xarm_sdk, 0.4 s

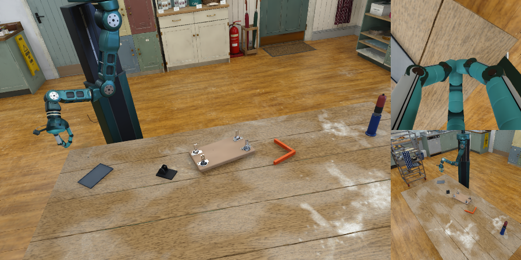R 62 -426 129, 0 0 -100, -68 73 0, 0, tips 0 -5 151, 4 3 151, -5 3 151. Base. Camera 1292 -800 870, -56 61 -56, 78 62 -11
arm.set_servo_cartesian([61.8, -426.3, 129.1, -179.8, 0.0, -137.3])
arm.set_gripper_position(0)
arm.move_thumb(0.0, -5.0, 151.3)
arm.move_index(4.4, 2.5, 151.3)
arm.move_middle(-4.5, 2.6, 151.1)
base.move(0.0, 0.0, 0.0)

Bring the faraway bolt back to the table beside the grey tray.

arm.set_servo_cartesian([65.6, -428.9, 128.9, -179.9, -0.1, -137.0])
arm.set_gripper_position(11)
arm.move_thumb(0.0, 5.2, 145.8)
arm.move_index(-9.9, -5.3, 141.9)
arm.move_middle(8.8, -5.3, 141.9)
base.move(97.9, -10.8, -13.4)
